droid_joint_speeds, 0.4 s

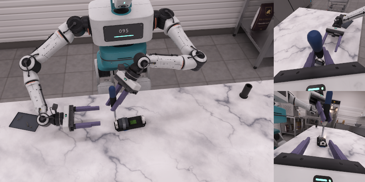R joints 50 58 -76 74 -11 74 -116, 453 -182 837, 0 100 -7, 100 0 0, 85. L joints 76 21 -72 109 63 -65 25, 477 -108 933, 35 -61 -71, -87 -49 -1, 30. Torso joints 277. Base. Camera 1164 -101 1821, -65 11 -76, 16 99 0

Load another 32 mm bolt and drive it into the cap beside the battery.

[0.00, 0.00, 0.00, 0.00, 0.00, 0.00, 0.00, 0.34, -0.01, 0.00, -0.01, 0.00, -0.01, 0.01, 0.00, 1.00, 0.000, 0.000, 0.000, 0.000]
